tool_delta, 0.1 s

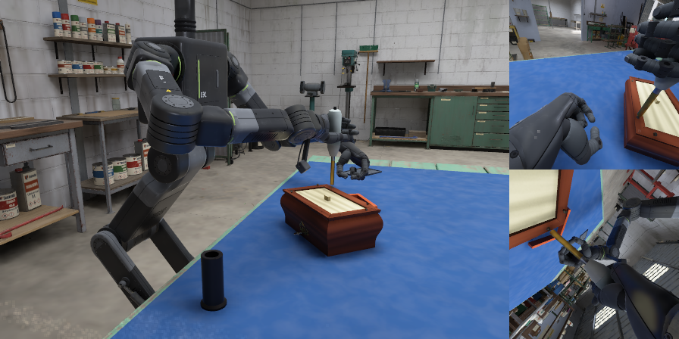R 268 160 1026, 98 9 18, -19 19 96, 0, tips 18 66 116, 21 78 126, 5 42 121, -12 59 120, -28 66 108. L 278 306 1106, -39 75 -53, -81 0 59, 1, tips 17 -35 106, 18 -59 108, 7 -44 74, -10 -40 66, -21 -39 59. Base. Camera 401, 0 24 97, 100 1 0

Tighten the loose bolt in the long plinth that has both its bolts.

R490498499500501500500t501518488i500495500m500493496r500500500l500500500 L500501500t500500500i500500500m500500500r500500500l500500500 B500500500
